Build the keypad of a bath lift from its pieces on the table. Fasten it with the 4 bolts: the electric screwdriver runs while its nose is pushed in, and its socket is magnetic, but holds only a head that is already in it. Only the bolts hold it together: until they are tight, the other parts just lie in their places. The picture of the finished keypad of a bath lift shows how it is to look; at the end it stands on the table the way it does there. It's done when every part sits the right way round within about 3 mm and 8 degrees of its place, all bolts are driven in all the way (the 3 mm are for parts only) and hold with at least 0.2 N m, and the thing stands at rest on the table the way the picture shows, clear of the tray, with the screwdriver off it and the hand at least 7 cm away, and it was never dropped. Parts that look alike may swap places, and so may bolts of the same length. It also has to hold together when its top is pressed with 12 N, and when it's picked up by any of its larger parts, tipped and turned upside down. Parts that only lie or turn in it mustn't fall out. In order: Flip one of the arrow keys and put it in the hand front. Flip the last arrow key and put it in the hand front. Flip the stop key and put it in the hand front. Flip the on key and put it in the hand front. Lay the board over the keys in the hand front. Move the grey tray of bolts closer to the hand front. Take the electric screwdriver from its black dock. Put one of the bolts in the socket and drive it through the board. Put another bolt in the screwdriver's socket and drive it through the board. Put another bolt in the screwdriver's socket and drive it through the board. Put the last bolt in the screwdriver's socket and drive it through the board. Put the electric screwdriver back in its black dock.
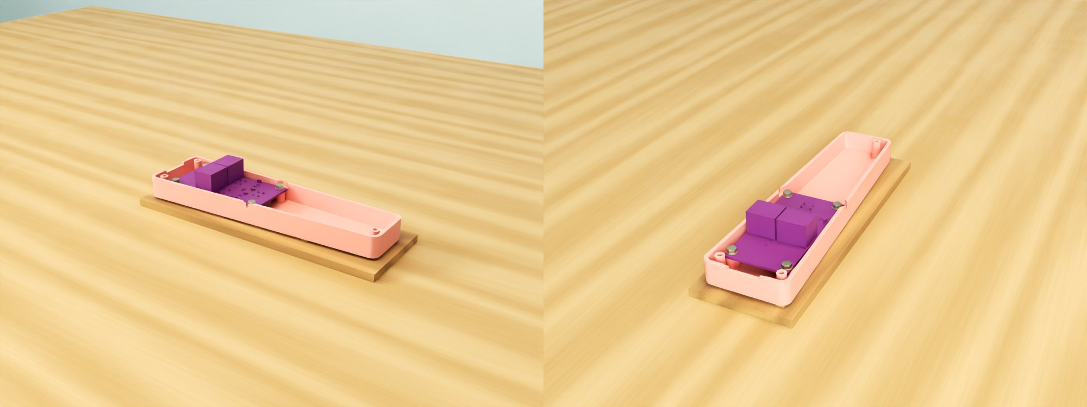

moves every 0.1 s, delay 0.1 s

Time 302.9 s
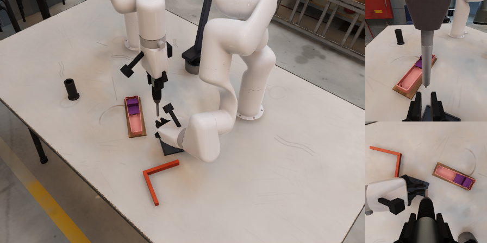C549 R476678447499600500444500583031e444621549 L479726444445540573580500560014e535617459

R500496500
R500499500
hold
hold
hold
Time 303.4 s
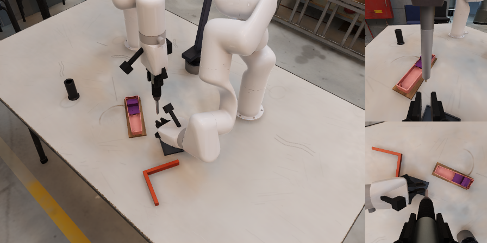C549 R476677447499600500444499583031e444621548 L479726444445540573580500560014e535617459

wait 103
R497498504
R491496513500501500500
R482495522500502500500 L504501495
R474497530500503499500 L510503486
R469502537501503499500 L507503486500500499493
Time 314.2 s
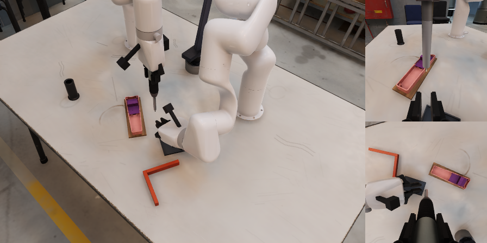C549 R471676454499600500445500584031e442615559 L480726443445540573580500560014e534617458

R468503538500503500500 L493499499501500497500
R470506539500503500500 L477497515502500495500
R470509538501503500500 L468496524501500494500
R468511538501504499500 L464498530501500494500
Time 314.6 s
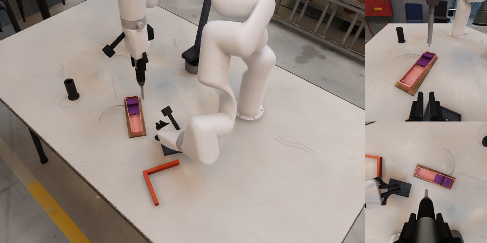C549 R460677468500600500449500586031e444609574 L477726442447542574580496560004e534617459

R469511537 L463500532501500495500
R471514534500503500500 L463503532501500495500
R474522532 L463505532501500495500
R481527523501502500500 L470511527501499495500
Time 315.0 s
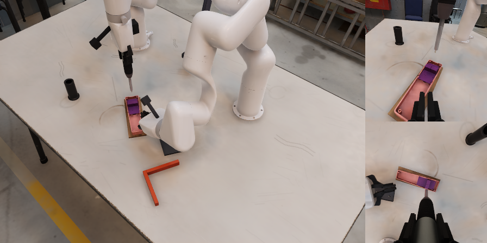C549 R447683484501600500453501588031e449607590 L462726455451544575580488559004e532617464

R489530512 L477517521501499496500
R496527504 L486520513e481511504
R499523501 L493521507
R500514500 L498515501
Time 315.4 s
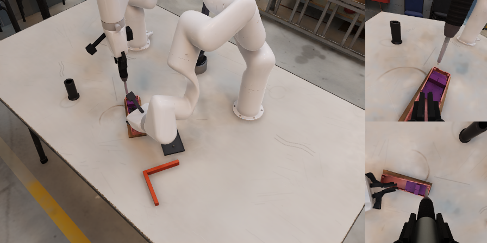C549 R442695490501600501454500589031e451607593 L451732465453546576579482559004e525620467

R501506500 L500507498
L499501500500500500500
hold
hold
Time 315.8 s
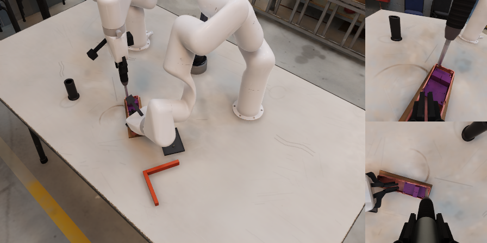C549 R442699490501600501454500589031e450607592 L451736465453546575578483559004e522622467

hold
hold
hold
hold
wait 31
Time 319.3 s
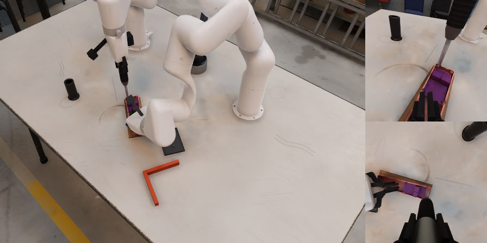C549 R442699490501600501454500589031e450607592 L451736465453546575578483560004e522622467

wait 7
R500500500 L500502499
R499501500 L500504499
R499501499 L500505499
R499501498 L499504500
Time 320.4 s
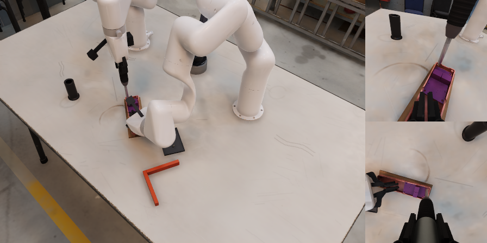C549 R442700490501600501454500589031e450607592 L451737465453546575578482559004e521623466

R500501498 L500504500
R500502499 L501505501
R500501499 L501505500
R500500499 L500505500
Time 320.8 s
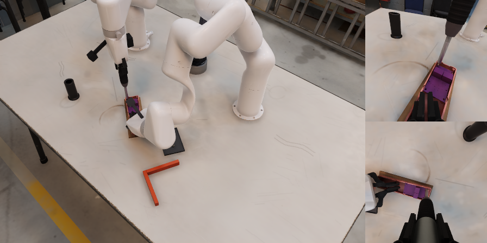C549 R442701489501600501454500589031e449607590 L451740465453546575578482559004e520624466

L499503500
L500503501
L501503500
L501504500
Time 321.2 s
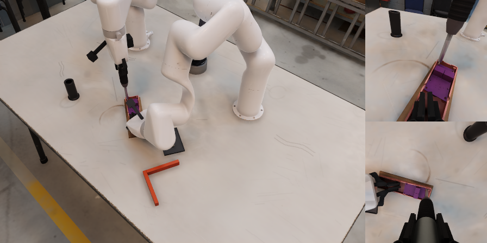C549 R442701489501600501454500589031e449607590 L451740465453546575579483559004e519625465

hold
L501505501
hold
hold
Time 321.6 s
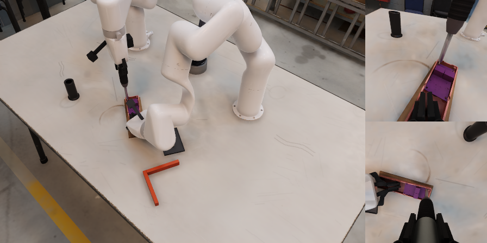C549 R442701489501600501454500589031e449607590 L451741465453545575579483559003e519625465

hold
hold
hold
hold
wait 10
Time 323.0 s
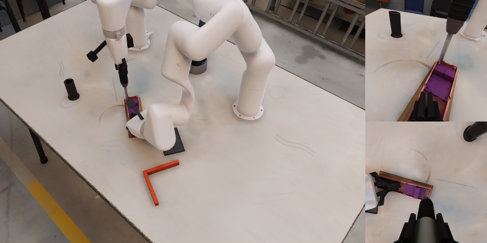C549 R442701489501600501454500589031e449607590 L451741465453545575579483559003e519625465

hold
hold
hold
hold
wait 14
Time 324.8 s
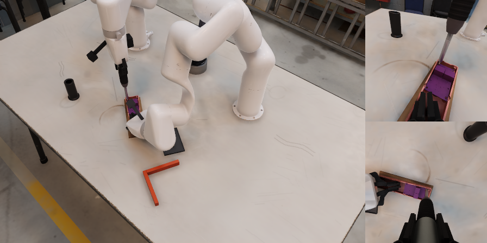C549 R442701489501600501454500589031e449607590 L451741465453545575579483559003e519625465

hold
hold
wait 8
R500499499
R500500499
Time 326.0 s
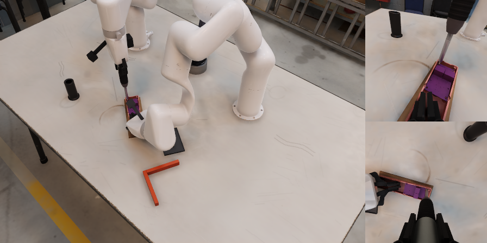C549 R442701489501600501454500589031e449607590 L451741465453545575579483559003e519625465

R500500499
hold
hold
hold
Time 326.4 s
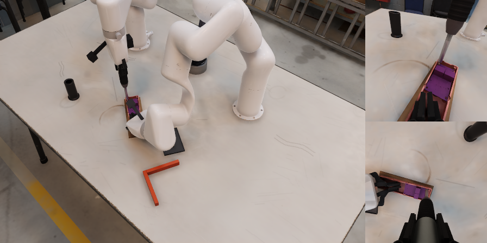C549 R442701489501600501454500589031e449607590 L451741465453545575579483559003e519625465

hold
hold
hold
hold
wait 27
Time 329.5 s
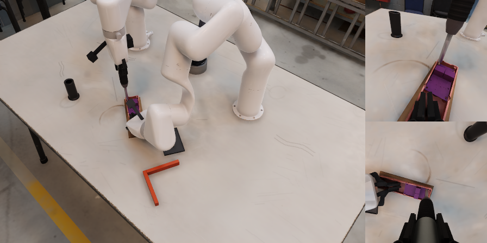C549 R442701489501600501454500589031e449607590 L451741465453545575579483559003e519625465

hold
hold
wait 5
R500499501
hold
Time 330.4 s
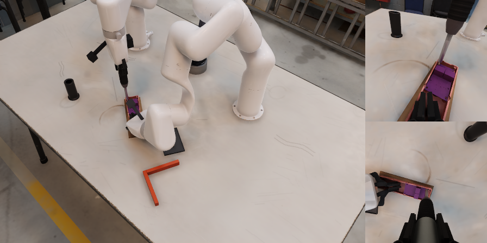C549 R442701489501600501454500589031e449607590 L451741465453545575579483559003e519625465

hold
hold
hold
hold
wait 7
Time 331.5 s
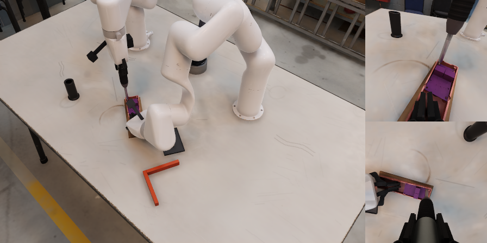C549 R442701489501600501454500589031e449607590 L451741465453545575579483559003e519625465

hold
hold
hold
hold
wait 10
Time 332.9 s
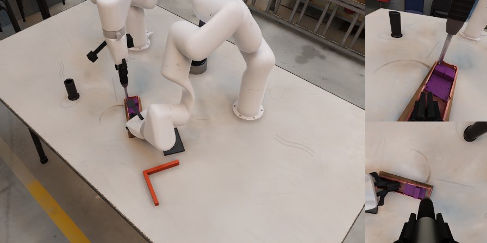C549 R442701489501600501454500589031e449607590 L451741465453545575579483559003e519625465

hold
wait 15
R500501500
R500502500
R500503500
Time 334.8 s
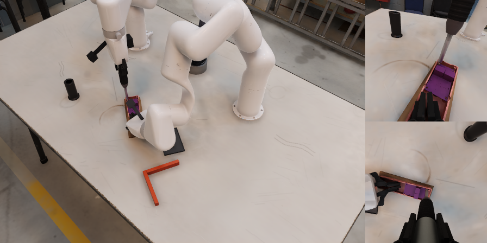C549 R442702489501600501454500589031e449607590 L451741465453545575579483559003e519625465

R500502500
hold
hold
hold
hold
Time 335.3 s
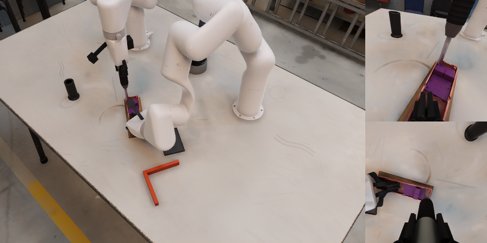C549 R442702489501600501454500589031e449607590 L451741465453545575579483559003e519625465

hold
hold
hold
hold
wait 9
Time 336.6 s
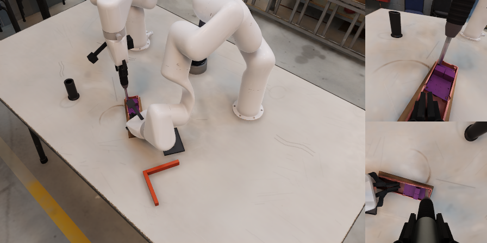C549 R442702489501600501454500589031e449607590 L451741465453545575579483559003e519625465

hold
hold
hold
hold
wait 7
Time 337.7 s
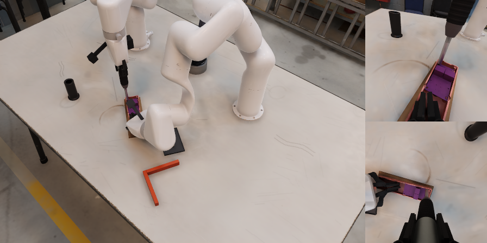C549 R442702489501600501454500589031e449607590 L451741465453545575579483559003e519625465

hold
hold
hold
hold
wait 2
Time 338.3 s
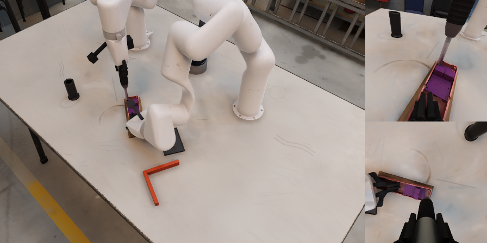C549 R442702489501600501454500589031e449607590 L451741465453545575579483559003e519625465

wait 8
R501500500
R501501500
R500502501
hold
hold
hold
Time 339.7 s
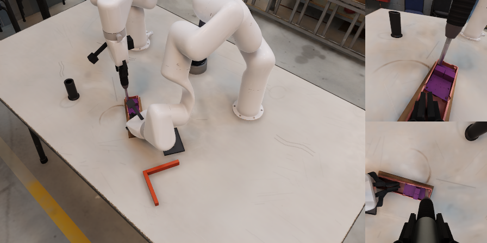C549 R442703489501600501454500589031e449607590 L451741465453545575579483559003e519625465

hold
hold
hold
hold
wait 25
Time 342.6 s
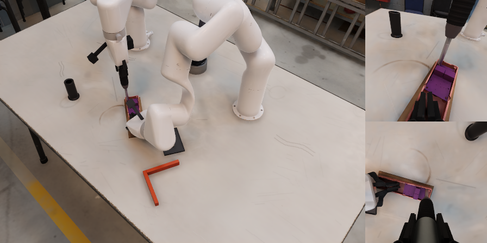C549 R442703489501600500454500589031e449607590 L451741465453545575579483559003e519625465

hold
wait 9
R500502500
R500504500
R500505500
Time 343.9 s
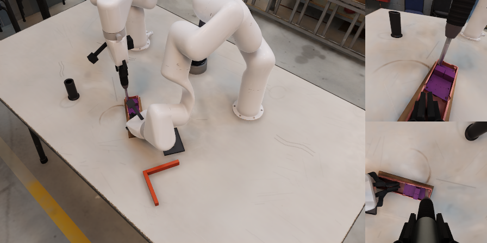C549 R442703489501600501454500589031e449607590 L451741465453545575579483559003e519625465

R500506500
R500506500
R500506500
R500507500
